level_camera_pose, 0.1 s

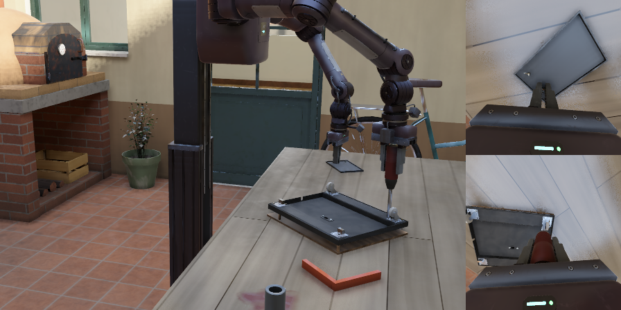R 439 418 1440, 2 100 -2, 68 -3 -73, 35. L 425 591 2140, -2 100 1, -55 0 -84, 6. Base. Camera 1367, 0 26 97, 100 -1 0
R610604610502600498568497427035 L606648785498600501445500416006 B500500500

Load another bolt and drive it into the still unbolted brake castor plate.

R610604610503600497568496427000 L606648785499600501445500416000
